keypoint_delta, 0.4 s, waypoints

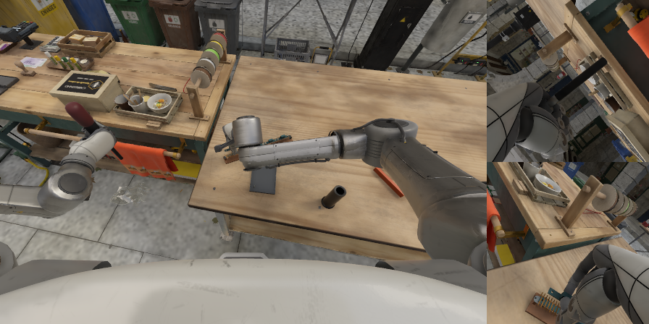R -43 606 439, 0 100 -1, -36 0 93, 0, tips 18 41 122, 19 60 124, 7 48 70, -11 45 62. L -456 442 389, -71 7 70, -70 -12 -70, 0, tips 23 -68 113, 22 -45 68, 6 -43 69, -11 -41 63. Base. Head 0 58. Camera 681, 0 85 53, 100 0 0

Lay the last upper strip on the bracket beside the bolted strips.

R500508500t498506498i501494497m500500500r500500500 L500499500500501500500501500t501497498i500500498m501493495r500496497 B500500500
